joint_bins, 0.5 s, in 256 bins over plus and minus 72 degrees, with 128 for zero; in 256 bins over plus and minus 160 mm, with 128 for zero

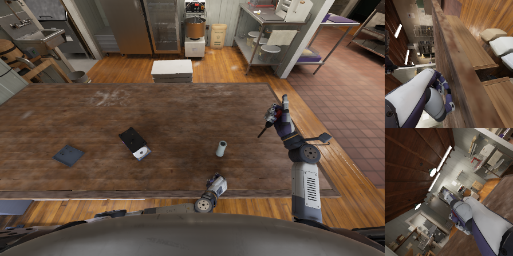R joints -8 18 22 112 110 -37 13, 512 -293 333, 44 87 21, 87 -48 16, 0, tips 68 94 80, 22 40 75, 5 33 61, -12 30 58, -27 40 69. L joints 9 12 -83 99 -45 -57 10, 334 -113 1, 75 17 -64, -25 97 -5, 3, tips 16 -34 105, 18 -61 106, 6 -45 63, -10 -42 57, -21 -41 51. Torso joints 753. Base. Head 0 52. Camera 125 0 698, 61 0 -79, 0 -100 0

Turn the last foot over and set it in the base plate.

128 128 128 128 128 128 128 0 128 128 128 128 128 128 128 128 128 128 128 128 128 128 128 130 129 131 134 143 128 123 4 127 130 129 128 126 129 128 128 130 128 128 130 128 129 130 128 128 128 128 128 128
